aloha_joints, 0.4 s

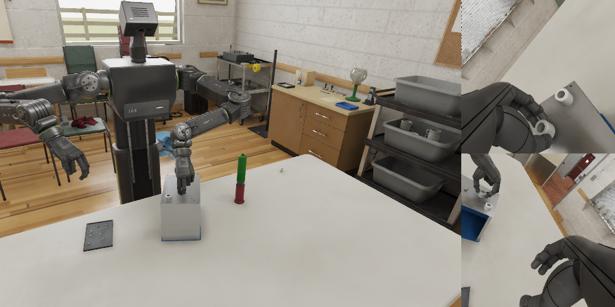R joints 21 81 -14 118 90 -63 -6, 453 -331 317, 0 0 -100, 82 57 0, 36, tips 12 15 104, 20 64 106, 5 64 105, -8 34 55, -18 33 50. L joints 80 24 -101 108 39 -68 80, 494 -15 188, 0 0 -100, -95 30 0, 14, tips 12 -25 104, 20 -52 105, 5 -53 105, -9 -36 47, -18 -35 42. Torso joints 785. Base. Camera 1346 -381 791, -75 50 -44, 53 84 5
[1.399, 0.425, -1.765, 1.893, 0.684, -1.186, 1.395, 0.18, 0.012, -0.025, 0.104, 0.020, -0.052, 0.105, 0.005, -0.053, 0.105, -0.009, -0.036, 0.047, -0.018, -0.035, 0.042, 0.359, 1.421, -0.236, 2.053, 1.564, -1.104, -0.100, 0.45, 0.012, 0.015, 0.104, 0.020, 0.064, 0.106, 0.005, 0.064, 0.105, -0.008, 0.034, 0.055, -0.018, 0.033, 0.050, 0.785, 0.000, 0.000, 0.000]

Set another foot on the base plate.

[1.383, 0.434, -1.765, 1.890, 0.672, -1.164, 1.400, 0.00, 0.013, -0.034, 0.101, 0.019, -0.047, 0.103, 0.005, -0.049, 0.103, -0.009, -0.036, 0.047, -0.018, -0.034, 0.043, 0.359, 1.421, -0.236, 2.053, 1.564, -1.104, -0.100, 0.45, 0.012, 0.015, 0.104, 0.020, 0.063, 0.106, 0.005, 0.064, 0.105, -0.008, 0.034, 0.055, -0.018, 0.033, 0.050, 0.785, 0.000, 0.000, 0.000]
